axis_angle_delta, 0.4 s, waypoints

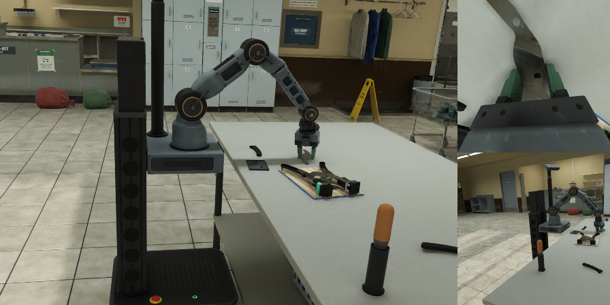R 559 29 17, 9 6 -99, 86 -51 5, 45. Base. Camera -130 -1702 567, 19 94 -29, 98 -18 5

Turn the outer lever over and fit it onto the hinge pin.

position: 0.0 -0.1 1.0; gripper: 3.4
base: 0.0 0.0 0.0
